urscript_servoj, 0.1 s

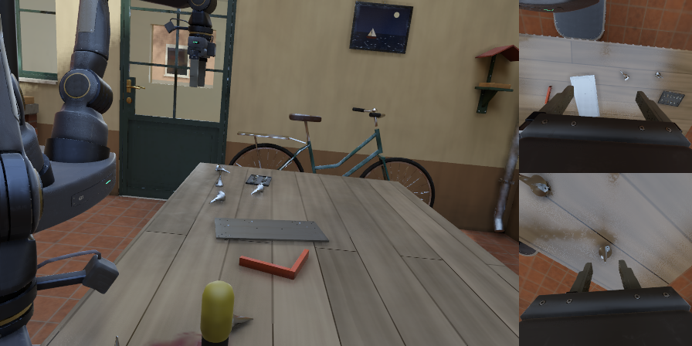R joints 47 39 -10 80 -8 45 -89, 353 -601 87, 0 0 -100, 65 -76 -1, 46. L joints -1 -3 5 102 -20 83 8, 352 272 394, -1 0 -100, 0 100 0, 110. Torso joints 549. Base. Camera 563 -873 415, -1 97 -23, 100 3 9
servoj([0.8128, 0.6856, -0.1733, 1.4034, -0.1334, 0.7818, -1.5544]) # right
rq_move(149) # right
servoj([-0.0115, -0.0471, 0.0803, 1.7836, -0.3467, 1.4459, 0.1426]) # left
rq_move(0) # left
set_torso([0.549])
set_base([0.000, 0.000, 0.0000])

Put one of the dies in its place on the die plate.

servoj([0.8217, 0.7272, -0.1706, 1.3995, -0.1324, 0.7438, -1.5524]) # right
